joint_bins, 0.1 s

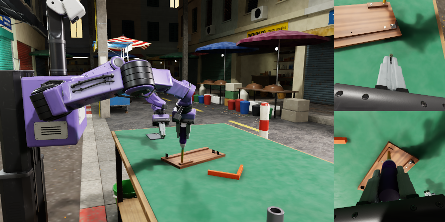R joints 109 26 68 86 -44 -72 4, 557 -30 928, 6 32 -95, -93 37 6, 31. L joints 129 35 5 89 37 -65 73, 520 261 858, 0 -70 -71, -100 -1 0, 2. Torso joints 695. Base. Camera 268 -1093 1203, 20 97 -15, 98 -20 0

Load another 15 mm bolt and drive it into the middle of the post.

126 138 129 135 126 136 121 59 128 128 128 128 128 128 128 0 128 128 128 128
